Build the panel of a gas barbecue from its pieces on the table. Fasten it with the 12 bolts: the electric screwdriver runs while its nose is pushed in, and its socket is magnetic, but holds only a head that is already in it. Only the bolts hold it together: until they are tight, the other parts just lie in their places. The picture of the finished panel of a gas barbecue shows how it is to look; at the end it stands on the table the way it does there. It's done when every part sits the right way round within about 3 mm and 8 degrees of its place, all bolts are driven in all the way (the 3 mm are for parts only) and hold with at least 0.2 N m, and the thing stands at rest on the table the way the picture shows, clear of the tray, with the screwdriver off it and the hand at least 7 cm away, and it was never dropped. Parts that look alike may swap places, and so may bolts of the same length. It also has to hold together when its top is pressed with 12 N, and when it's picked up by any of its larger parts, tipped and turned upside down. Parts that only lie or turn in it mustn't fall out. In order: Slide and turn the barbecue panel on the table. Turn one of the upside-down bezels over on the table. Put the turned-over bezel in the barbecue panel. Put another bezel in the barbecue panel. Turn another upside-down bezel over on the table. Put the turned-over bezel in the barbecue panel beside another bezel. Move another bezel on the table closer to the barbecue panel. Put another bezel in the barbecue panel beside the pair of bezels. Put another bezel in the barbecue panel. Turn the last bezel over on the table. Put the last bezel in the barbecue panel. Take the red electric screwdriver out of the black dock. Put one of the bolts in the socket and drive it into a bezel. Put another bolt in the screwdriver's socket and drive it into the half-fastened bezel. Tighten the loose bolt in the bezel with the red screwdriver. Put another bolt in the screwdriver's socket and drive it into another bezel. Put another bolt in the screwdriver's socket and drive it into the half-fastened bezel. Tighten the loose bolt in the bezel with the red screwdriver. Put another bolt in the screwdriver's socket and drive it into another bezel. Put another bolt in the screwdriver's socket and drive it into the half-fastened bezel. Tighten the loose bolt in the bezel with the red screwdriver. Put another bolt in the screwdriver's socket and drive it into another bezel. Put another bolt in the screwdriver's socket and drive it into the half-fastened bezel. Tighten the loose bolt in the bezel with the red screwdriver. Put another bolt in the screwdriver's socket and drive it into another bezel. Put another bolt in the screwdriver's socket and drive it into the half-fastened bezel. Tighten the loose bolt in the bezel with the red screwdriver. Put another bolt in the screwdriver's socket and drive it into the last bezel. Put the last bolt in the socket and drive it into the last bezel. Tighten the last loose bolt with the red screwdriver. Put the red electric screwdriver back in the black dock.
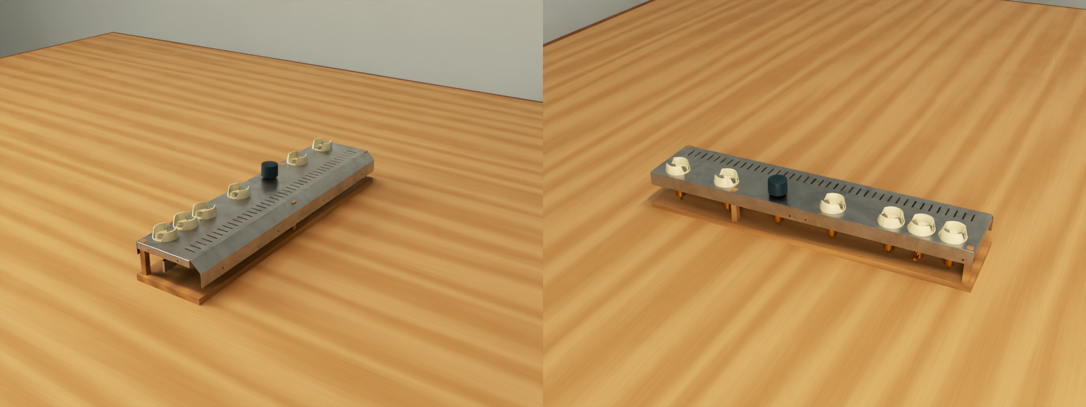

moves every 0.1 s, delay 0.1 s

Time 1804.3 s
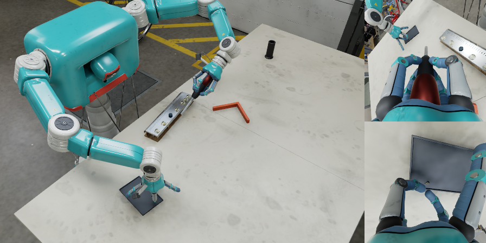C544 R478767428499600507485493599004t500491611i596500608m500509611r410500614e410693435 L520716516441561446426487566022t500519621i518500622m500483621r482500621e530669613

Lt499479487i470503478m495530479r533503476
Lt499479487i470503478m495530478r533503476
Lt499479487i470503478m495530478r533503476
Lt499479487i470503478m495530478r533503476
Lt499479487i470503478m495530479r533503476
Lt499479487i470503478m495530479r533503476
Lt499479487i470503478m495530478r533503476
Lt499479487i470503478m495530478r533503476
Lt499479487i470503478m495530478r533503476
Lt499479487i470503478m495530479r533503476
Lt499479487i470503478m495530479r533503476
Lt499479487i470503478m495530478r533503476
Lt499479487i470503478m495530478r533503476
Lt499479487i470503478m495530478r533503476
Lt499479487i470503478m495530479r533503476
Lt499479487i470503478m495530479r533503476
Lt499479487i470503478m495530478r533503476
Lt499479487i470503478m495530478r533503476
Lt499479487i470503478m495530478r533503476
Lt499479487i470503478m495530479r533503476
Lt499479487i470503478m495530479r533503476
Lt499479487i470503478m495530478r533503476
Lt499479487i470503478m495530478r533503476
Lt499479487i470503478m495530478r533503476
R499499501500499500500 Lt499479487i470503478m495530478r533503476
R500504502500498500500 Lt499479487i470503478m495530479r533503476
R501509504500498500500 Lt499479487i470503478m495530479r533503476
R501510503 Lt499479487i470503478m495530478r533503476
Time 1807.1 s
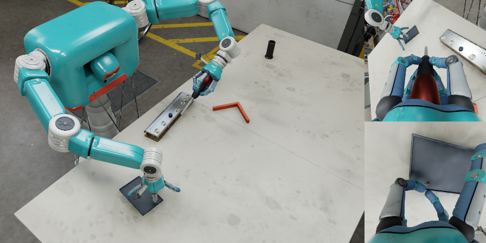C544 R478769428498600507483493598004t500491611i596500608m500509611r410500614e410694435 L520716516441561446426488566022t500519621i518500622m500483621r482500621e530669613

R500508501500499500500 Lt499479487i470503478m495530478r533503476
R499506500 Lt499479487i470503478m495530478r533503476
R499504500 Lt499479487i470503478m495530478r533503476
R497503500 Lt499479487i470503479m495530479r533503476
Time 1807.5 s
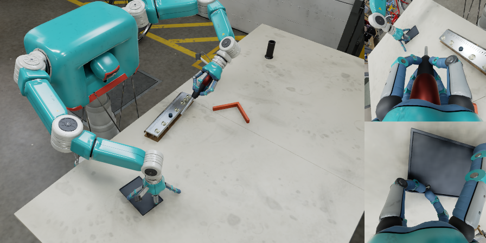C544 R479772429498600507482493598003t500491611i596500608m500508609r410500614e412696437 L520716516442561446426488566022t500519621i518500622m500483621r482500621e530669613

R495503500 Lt499479487i470503479m495530479r533503476
R493502500m500501503 Lt499479487i470503479m495530479r533503476
R492502500i499500501 Lt499479487i470503478m495530478r533503476
R492502500499500500500m500501502r495500496 Lt499479487i470503478m495530478r533503476
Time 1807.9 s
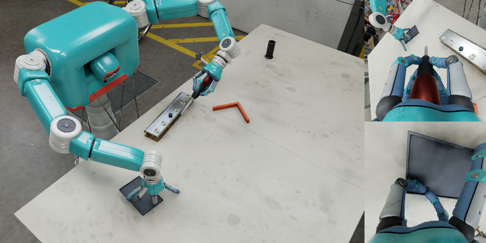C544 R477772429498600507482493598003t500492610i596500608m500508611r410500614e411696436 L520717516441561446426487566022t500519621i518500622m500483621r482500621e530669613

R493502500498500499500t500498501r494500495 Lt499478487i470503479m495530479r533503476
R493502500496500499500i500500501r496500496 Lt499478487i470503479m495530479r533503476
R492503500495500500500t500498502i499500501m500502502r497500497 Lt499479487i470503479m495530479r533503476
R494507501496500500500t500498502i501500500m500503502r498500498 Lt499479487i470503479m495530479r533503476
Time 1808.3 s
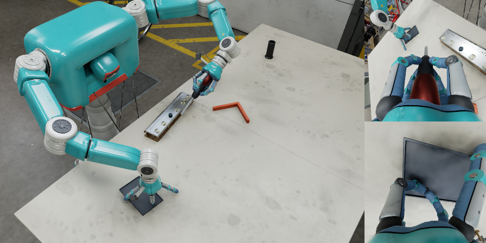C544 R475772429500600503482497598002t500492610i596500609m500507610r406500610e408695434 L520716516441561446426488566022t500519621i518500622m500483622r482500621e530669613

R495512501 Lt499479487i470503479m495530479r533503476
R494512500t500503502m500497502 Lt499478487i470503479m495530479r533503476
Rt500502502m500498502 Lt499478487i470503479m495530479r533503476
R494511500t500498503m500503503 Lt499479487i470503479m495530479r533503476
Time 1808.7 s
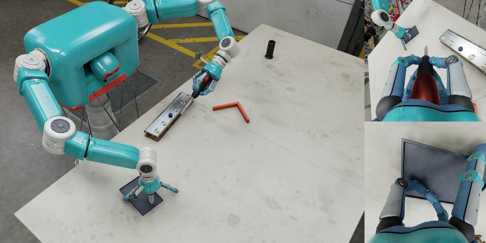C544 R475773429501600500482500598000t500494609i595500609m500506609r404500609e407695433 L520716516442561446426488566022t500519621i518500622m500483622r482500621e530669613

R493511500t500499500i500500499m500498499r501500501 Lt499479487i470503479m495530479r533503476
Rt500501499i498500502m500496498r505500504 Lt499478487i470503479m495530479r533503476
Ri496500503 Lt499478487i470503479m495530479r533503476
Rt500502500i496500504m500495498r505500504 Lt499478487i470503479m495530479r533503476
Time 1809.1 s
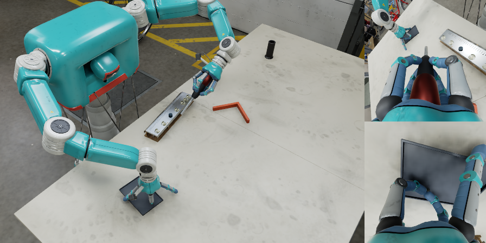C544 R475773429500600500482500598000t500493607i595500610m500506607r406500611e406695433 L520717516441561446426488566022t500519621i518500622m500483622r482500621e530669613

Rt500503500i495500504m500494498r505500504 Lt499479487i470503479m495530479r533503476
R493510500i495500504 Lt499479487i470503479m495530479r533503476
Rt500504499m500493497r505500504 Lt499478487i470503479m495530479r533503476
R492510500m500492496 Lt499478487i470503479m495530479r533503476
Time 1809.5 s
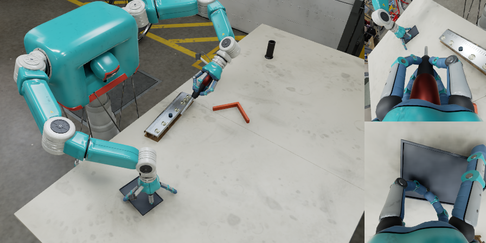C544 R475773429501600500482500598000t500493607i594500611m500506607r407500612e406695433 L520717516441561446426488566022t500519621i518500622m500483622r482500621e530669613

Rt500505499i495500504r505500504 Lt499478487i470503479m495530479r533503476
R492509500t500505498i495500504m500491495 Lt499478487i470503479m495530479r533503476
R492509500i495500504 Lt499478487i470503479m495530479r533503476
R492509500i495500504 Lt499478487i470503479m495530479r533503476
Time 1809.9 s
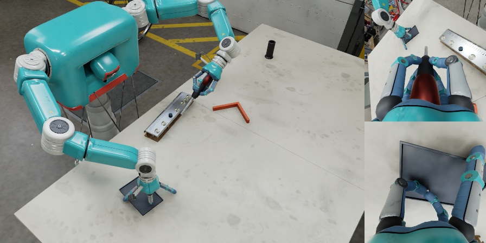C544 R474773428500600500482500598000t500494607i593500612m500506607r407500612e406695433 L520717516441561446426488566022t500519621i518500622m500483622r482500621e530669613

R493507499i495500504 Lt499478487i470503479m495530479r533503476
R494504499i495500504 Lt499478487i470503479m495530479r533503476
R495502499i494500504 Lt499478487i470503479m495530479r533503476
R496500499i494500504 Lt499478487i470503479m495530479r533503476
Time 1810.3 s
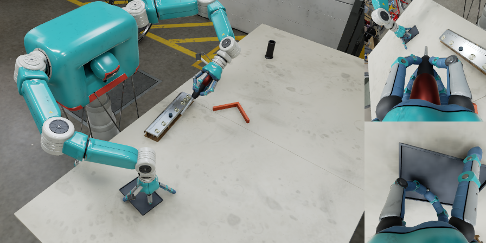C544 R473773428499600500482500598000t500494608i590500614m500505608r407500612e406694432 L520717516441561446426488566022t500519621i518500622m500483622r482500621e530669613

R497497499m500491493 Lt499478487i470503479m495530479r533503476
R498494499t500506496i494500504m500490492r505500504 Lt499478487i470503479m495530479r533503476
R498490500i494500504r505500504 Lt499478487i470503479m495530479r533503476
R499486501i494500503r506500504 Lt499478487i470503479m495530479r533503476
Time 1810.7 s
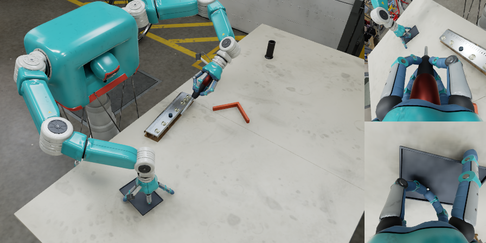C544 R473772428499600500482500598000t500494609i585500617m500505609r411500615e405694432 L520716516441561446426487566022t500519621i518500622m500483622r482500621e530669613

R499485501i496500502r504500502 Lt499478487i470503479m495530479r533503476
R499488501i496500502r502500501 Lt499478487i470503479m495530479r533503476
Ri495500502r503500502 Lt499478487i470503479m495530479r533503476
Rr505500503 Lt499478487i470503479m495530479r533503476
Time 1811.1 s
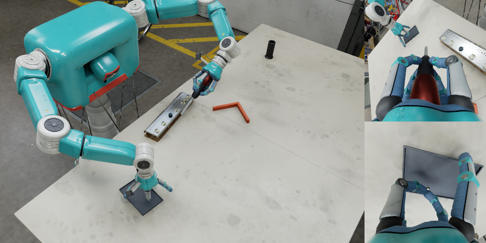C544 R473767428500600500482500598000t500494608i580500620m500505609r416500618e404691431 L520716516441561446426488566022t500519621i518500622m500483622r482500621e530669613

Rt500505497m500491493r504500502 Lt499478487i470503479m495530479r533503476
Rt500502499i501500500m500495497r501500500 Lt499478487i470503479m495530479r533503476
Rt500501500i505500498m500497498r498500499 Lt499478487i470503479m495530479r533503476
Ri508500496r496500497 Lt499478487i470503479m495530479r533503476
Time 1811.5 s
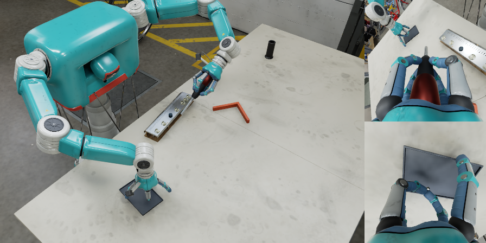C544 R473767428499600500482500598000t500494609i577500621m500505609r420500620e404691431 L520716516441561446426488566022t500519621i518500622m500483622r482500621e530669613

Ri507500496r495500497 Lt499478487i470503479m495530479r533503476
Ri506500496 Lt499478487i470503479m495530479r533503476
Ri504500497r496500498 Lt499478487i470503479m495530479r533503476
Ri503500498r497500498 Lt499478487i470503479m494530479r533503476
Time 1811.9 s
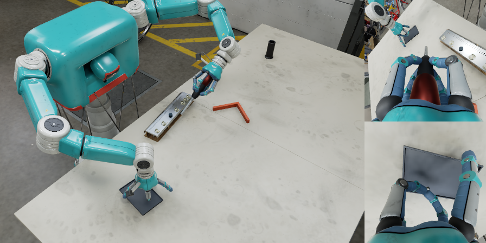C544 R472767428499600500482500598000t500494609i585500616m500505609r414500616e404691431 L520716516441561446426487566022t500519621i518500622m500483622r482500621e530669613

Rm500496498 Lt499478487i470503479m494530479r533503476
Rr499500499 Lt499478487i470503479m494530479r533503476
Lt499478487i470503479m494530479r533503476
Rt500502499 Lt499478487i470503479m494530479r533503476
Lt499478487i470503479m494530479r533503476
Lt499478487i470503479m494530479r533503476
Rm500496497 Lt499478487i470503479m494530479r533503476
Lt499478487i470503479m494530479r533503476
Lt499478487i470503479m494530479r533503476
Lt499478487i470503479m494530479r533503476
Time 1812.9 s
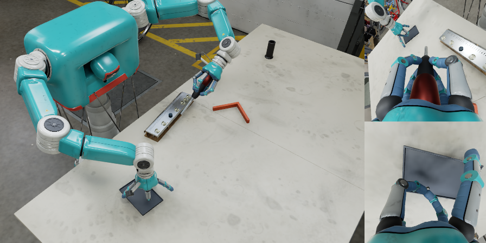C544 R473767428499600500482500598000t500494609i587500615m500504609r412500615e404691431 L520716516441561446426487566022t500519621i518500622m500483622r482500621e530669613

Lt499478487i470503479m494530479r533503476
Lt499478487i470503479m494530479r533503476
Lt499478487i470503479m494530479r533503476
Lt499478487i470503479m494530479r533503476
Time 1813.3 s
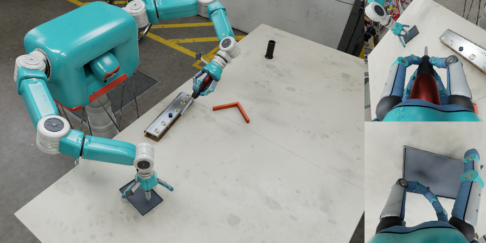C544 R473767428499600500482500598000t500495609i587500615m500504609r412500615e404691431 L520716516441561446426487566022t500519621i518500622m500483622r482500621e530669613

Lt499478487i470503479m494530479r533503476
Lt499478487i470503479m494530479r533503476
Lt499478487i470503479m494530479r533503476
Lt499478487i470503479m494530479r533503476
Lt499478487i470503479m494530479r533503476
Lt499478487i470503479m494530479r533503476
Lt499478487i470503479m494530479r533503476
Lt499478487i470503479m494530479r533503476
Lt499478487i470503479m494530479r533503476
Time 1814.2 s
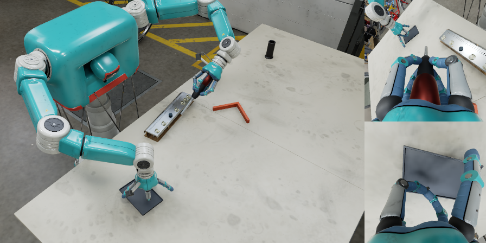C544 R472767428499600500482500598000t500495609i587500615m500504609r412500615e404691431 L520716516441561446426487566022t500519621i518500622m500483622r482500621e530669613

Lt499478487i470503479m494530479r533503476
Lt499478487i470503479m494530479r533503476
Rm500497498 Lt499478487i470503479m494530479r533503476
Lt499478487i470503479m494530479r533503476
Lt499478487i470503479m494530479r533503476
Lt499478487i470503479m494530479r533503476
Lt499478487i470503479m494530479r533503476
Lt499478487i470503479m494530479r533503476
Lt499478487i470503479m494530479r533503476
R500498501 Lt499478487i470503479m494530479r533503476
R500497504500496499500 L499498500t499478487i470503479m494530479r533503476
R501495507501491498500 Lt499478487i470503479m494530479r533503476
R502492512501483497500 Lt499478487i470503479m494530479r533503476
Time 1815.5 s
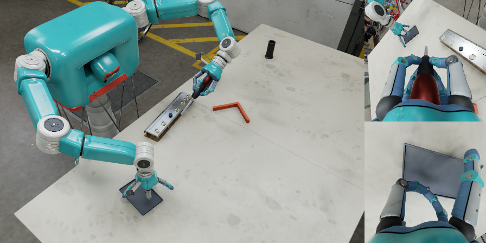C544 R473766429500600500478500597000t500495609i587500615m500504609r412500615e404691431 L520717516441561446426487566022t500519621i518500622m500483622r482500621e530669613

R504490518501475495500 Lt499478487i470503479m494530479r533503476
R505489523501469494500 L500498501t499478487i470503479m494530479r533503476
R505489525501465493500 Lt499478487i470503479m494530479r533503476
R504489525500463492500 Lt499478487i470503479m494530479r533503476e501505500
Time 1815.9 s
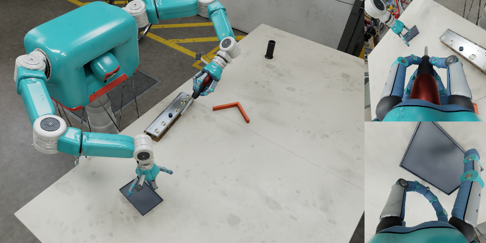C544 R475763437507600504441501581000t500495609i587500615m500504609r412500615e402689430 L520717516441561446426488566022t500519621i518500622m500483622r482500621e530669613

R504490525499463491500 Lt499478487i470503479m494530479r533503476
R504490525498463491500 L500499501t499478487i470503479m494530479r533503476
R504490525498463491500 Lt499478487i470503479m494530479r533503476
R504490524497463490500 L500498501t499478487i470503479m494530479r533503476
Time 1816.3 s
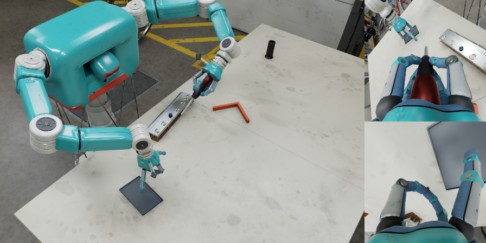C544 R477759448517598509408512537000t500495609i587500615m500504609r412500615e400688429 L520717516441561446426488566022t500519621i518500622m500483622r482500621e531670613

R503492524496463489500 Lt499478487i470503479m494530479r533503476
R503493524495463489500 Lt499478487i470503479m494530479r533503476
R504493524494464488500 Lt499478487i470503479m494530479r533503476
R504494524492464488500 L500498501t499478487i470503479m494530479r533503476
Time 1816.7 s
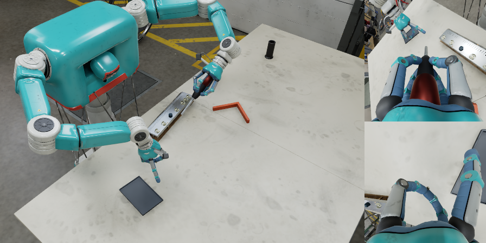C544 R479756459526595514406528481000t500495609i587500615m500504609r412500615e399688428 L521717516441561446426487566022t500519621i518500622m500483622r482500621e531670613

R503495523492465487500 Lt499478487i470503479m494530479r533503476
R504495523491465487500 Lt499478487i470503479m494530479r533503476
R504496522490465487500e503498501 Lt499478487i470503479m494530479r533503476
R505496522489466486500 Lt499478487i470503479m494530479r533503476
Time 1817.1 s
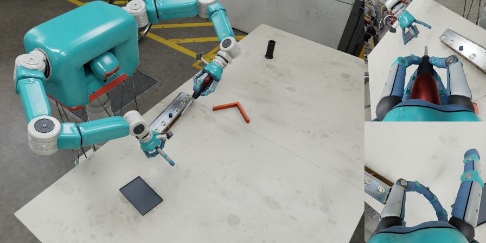C544 R482754469535592519436538433000t500495609i587500615m500504609r412500615e399689428 L521717516441561446426487566022t500519621i518500622m500483622r482500621e531670613

R506496522489466485500 Lt499478487i470503479m494530479r533503476
R506496522488467485500 L499497502t499478487i470503479m494530479r533503476
R506497521487468485500 Lt499478487i470503479m494530479r533503476
R506497521486468485500 Lt499478487i470503479m494530479r533503476
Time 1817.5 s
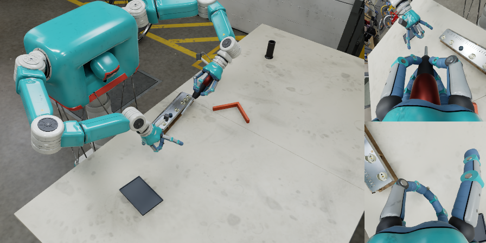C544 R485753478545586523487532406000t500495609i587500615m500504609r412500615e401689429 L521717516441561446426488566022t500519621i518500622m500483622r482500621e531670613

R506498521486469485500 Lt499478487i470503479m494530479r533503476
R506499519486473486500 L500497500t499478487i470503479m494530479r533503476
R505500516488477488500 Lt499478487i470503479m494530479r533503476
R504499511491483491500t500503499m500496497r501500501 L499500500t499478486i470503479m494530478r533503476
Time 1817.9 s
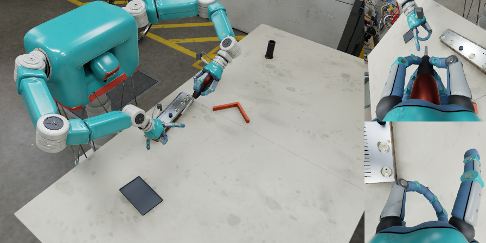C544 R488753487552581527534510406000t500495609i587500615m500504609r412500615e404689431 L521716516441561446426488566022t500519621i518500622m500483622r482500621e531670613

R503498506494490494500i498500501m500495497r502500501e505497502 L496505499t499478486i470503479m494530478r533503476
R500499504i498500502r503500502 L490511494t499478487i470503479m494530479r533503476
R499499502500499499500t500502499i499500501m500496498r501500501 L484516489t499478487i470503479m494530479r533503476
Rr499500500 L482517487t499478487i470503479m494530479r533503476
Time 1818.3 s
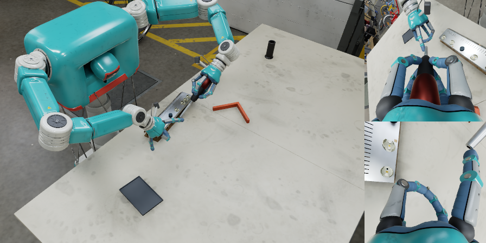C544 R489753489554579528547500411000t500495610i587500616m500504610r414500616e406688432 L518720514441561446426487566022t500519621i518500622m500483622r482500621e531672612

Ri501500499m500496497r499500499 L484517488t499478487i470503479m494530479r533503476
Rt500503498r498500498 L488512491t499478487i470503479m494530479r533503476
Rr496500497 L492506494t499478486i470503479m494530478r533503476
Lt499478486i470503479m494530478r533503476
